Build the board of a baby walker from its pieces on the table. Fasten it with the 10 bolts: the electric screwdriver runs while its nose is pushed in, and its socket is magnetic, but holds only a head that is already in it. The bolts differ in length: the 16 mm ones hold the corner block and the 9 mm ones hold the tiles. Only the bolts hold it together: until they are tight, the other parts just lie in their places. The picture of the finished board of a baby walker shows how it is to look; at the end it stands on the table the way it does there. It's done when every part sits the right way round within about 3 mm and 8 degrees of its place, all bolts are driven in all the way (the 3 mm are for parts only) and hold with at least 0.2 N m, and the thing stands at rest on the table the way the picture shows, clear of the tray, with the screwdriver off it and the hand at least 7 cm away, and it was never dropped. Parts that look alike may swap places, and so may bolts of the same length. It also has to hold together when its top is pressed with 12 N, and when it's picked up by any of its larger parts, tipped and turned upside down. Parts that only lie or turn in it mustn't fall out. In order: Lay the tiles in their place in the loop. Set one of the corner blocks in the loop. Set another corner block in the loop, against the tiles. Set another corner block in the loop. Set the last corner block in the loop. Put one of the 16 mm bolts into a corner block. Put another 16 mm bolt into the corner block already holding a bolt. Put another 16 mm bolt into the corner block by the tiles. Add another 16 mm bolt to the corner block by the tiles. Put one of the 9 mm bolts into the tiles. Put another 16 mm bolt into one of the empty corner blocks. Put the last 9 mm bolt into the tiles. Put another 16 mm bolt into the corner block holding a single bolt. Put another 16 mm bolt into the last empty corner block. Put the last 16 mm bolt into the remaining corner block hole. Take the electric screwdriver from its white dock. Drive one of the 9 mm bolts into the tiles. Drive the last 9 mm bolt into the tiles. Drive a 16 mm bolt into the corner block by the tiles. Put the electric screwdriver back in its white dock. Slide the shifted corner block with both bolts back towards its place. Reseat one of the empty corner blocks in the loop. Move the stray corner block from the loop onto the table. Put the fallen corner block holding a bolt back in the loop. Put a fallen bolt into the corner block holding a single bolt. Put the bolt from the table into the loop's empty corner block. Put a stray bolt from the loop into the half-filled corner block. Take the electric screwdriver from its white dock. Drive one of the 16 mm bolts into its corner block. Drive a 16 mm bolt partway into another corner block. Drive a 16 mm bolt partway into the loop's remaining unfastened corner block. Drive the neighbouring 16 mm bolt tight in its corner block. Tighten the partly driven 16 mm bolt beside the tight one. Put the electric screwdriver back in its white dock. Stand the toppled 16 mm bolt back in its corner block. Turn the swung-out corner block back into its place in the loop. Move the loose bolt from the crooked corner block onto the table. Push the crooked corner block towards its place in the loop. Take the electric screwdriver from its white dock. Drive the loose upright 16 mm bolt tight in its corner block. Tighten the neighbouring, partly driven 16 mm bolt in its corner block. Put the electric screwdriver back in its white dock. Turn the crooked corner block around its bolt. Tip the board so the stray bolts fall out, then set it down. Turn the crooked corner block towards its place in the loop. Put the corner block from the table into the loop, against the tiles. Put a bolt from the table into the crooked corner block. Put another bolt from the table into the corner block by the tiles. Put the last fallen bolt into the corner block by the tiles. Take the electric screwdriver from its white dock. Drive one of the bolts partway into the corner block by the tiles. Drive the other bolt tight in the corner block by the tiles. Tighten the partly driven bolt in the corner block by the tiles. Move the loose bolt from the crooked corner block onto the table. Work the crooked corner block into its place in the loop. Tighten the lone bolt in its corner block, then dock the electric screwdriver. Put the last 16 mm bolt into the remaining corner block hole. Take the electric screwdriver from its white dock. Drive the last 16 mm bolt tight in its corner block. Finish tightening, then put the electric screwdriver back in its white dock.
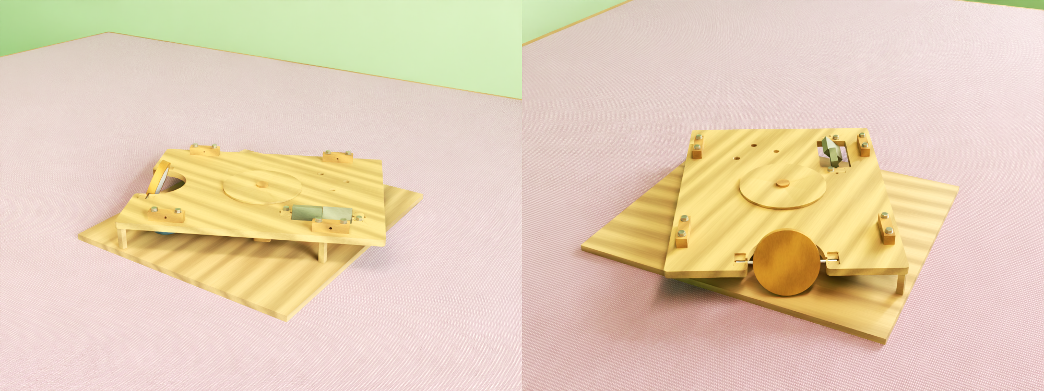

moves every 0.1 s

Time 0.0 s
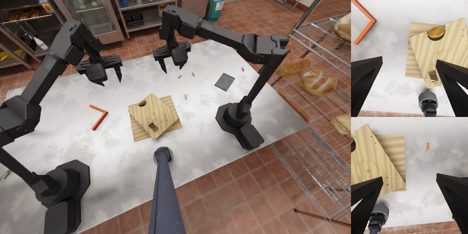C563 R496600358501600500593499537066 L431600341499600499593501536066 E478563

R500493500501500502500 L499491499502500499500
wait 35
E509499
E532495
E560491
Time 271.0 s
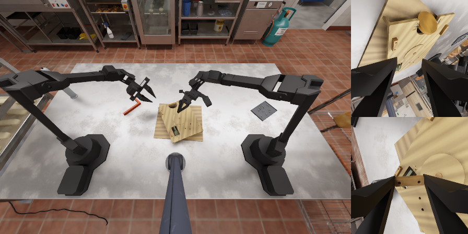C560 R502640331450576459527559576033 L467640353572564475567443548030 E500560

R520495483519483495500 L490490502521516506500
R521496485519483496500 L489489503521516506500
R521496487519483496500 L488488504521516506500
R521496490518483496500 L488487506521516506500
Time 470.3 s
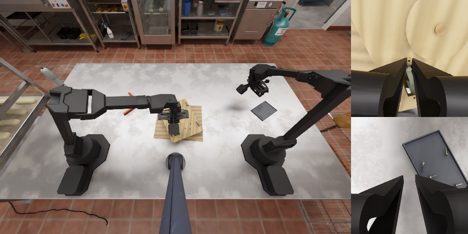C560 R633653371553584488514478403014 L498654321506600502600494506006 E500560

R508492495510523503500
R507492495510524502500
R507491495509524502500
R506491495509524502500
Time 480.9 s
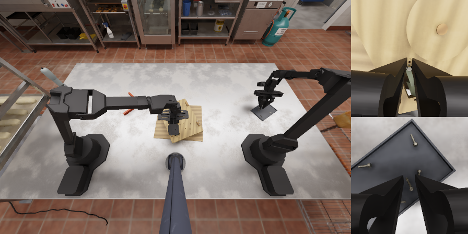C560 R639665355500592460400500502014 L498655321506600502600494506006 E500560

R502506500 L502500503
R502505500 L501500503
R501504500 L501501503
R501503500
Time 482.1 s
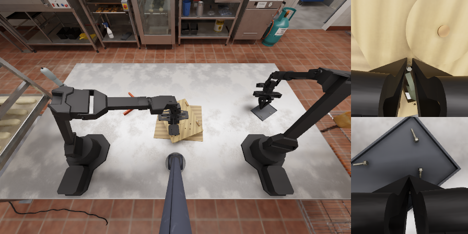C560 R639667355500592460400500501000 L498657322506600503600494507006 E500560

hold
hold
hold
hold
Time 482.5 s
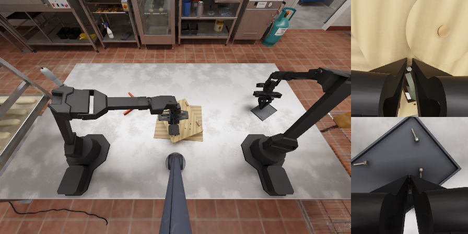C560 R639667355500592460400500501002 L498657322506600503600494507006 E500560

hold
hold
hold
hold
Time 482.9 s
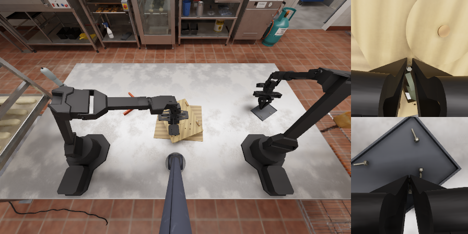C560 R639667355500592460400500501002 L498657322506600502600494507006 E500560

hold
hold
hold
hold
hold
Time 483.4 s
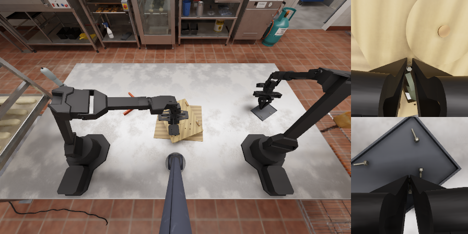C560 R639667355500592460400500501002 L498657322506600502600494507006 E500560

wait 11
L501496502
hold
hold
hold
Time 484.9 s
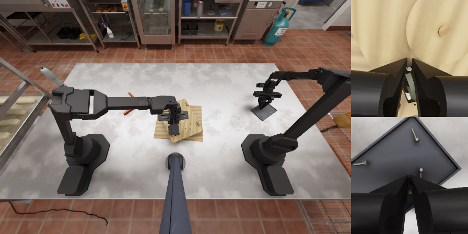C560 R639667355500592460400500501002 L498657322506600502600494507006 E500560

hold
hold
hold
hold
hold
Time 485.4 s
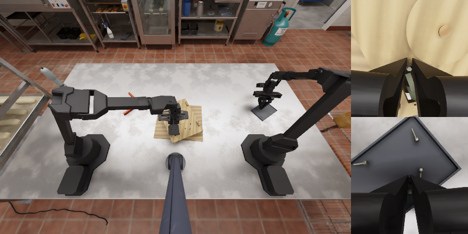C560 R639667355500592460400500501002 L498657322506600502600494507006 E500560

hold
hold
hold
hold
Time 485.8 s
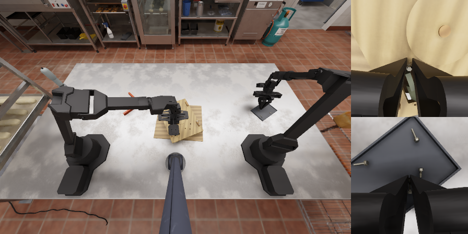C560 R639667355500592460400500501002 L498657322506600502600494507006 E500560

hold
hold
hold
hold
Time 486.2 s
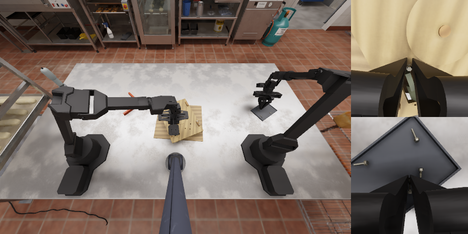C560 R639667355500592460400500501002 L498657322506600502600494507006 E500560

hold
hold
hold
hold
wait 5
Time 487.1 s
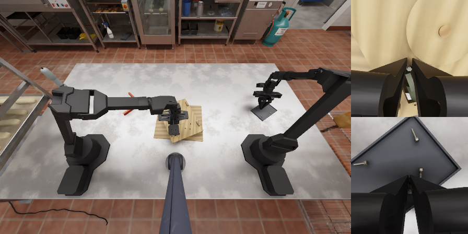C560 R639667355500592460400500501002 L498658322506600502600494507006 E500560

hold
hold
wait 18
R501499500
R501490503502500500500 L502496502
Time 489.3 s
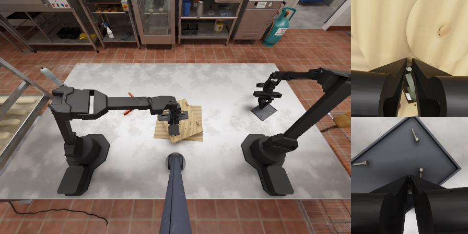C560 R639667355500592460400500501002 L498658322506600502600494507006 E500560

R502482506503499499500 L502497502
R503479507504496499500
R505478508504493498500 L502497502500500499514
R506484506504490498500 L502497502500500499505
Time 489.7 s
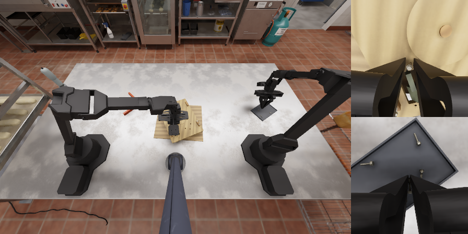C560 R640664355501592460400500497002 L498658321505600502600494507014 E500560

R506489503503489498500
R506491503503489499500
R506492502503490499500 L503492503501500498500
R506493501502490499500 L505480503501500496500
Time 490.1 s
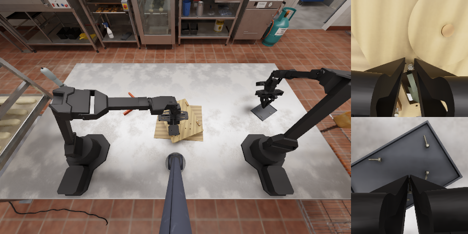C560 R641663355506592461401500486002 L498658321505600502600495507011 E500560

R506494501502490498500 L505466505502500495500
R505501500501490499500 L502454510502502494500
R504506500500492499500 L497445518503504493500
R503509500 L485448532503509494500
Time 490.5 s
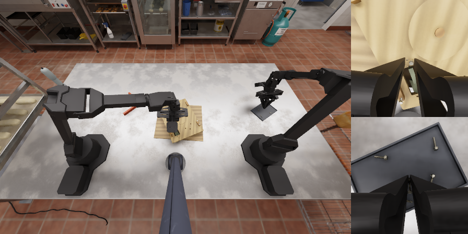C560 R643664355510592461403501476002 L496651324506600503600493503011 E500560

R502510500 L474457543504512494519
L466464551505514495500
R500503500501499500515 L461470553505514495500
R500500500501499500509 L459472551506514495500
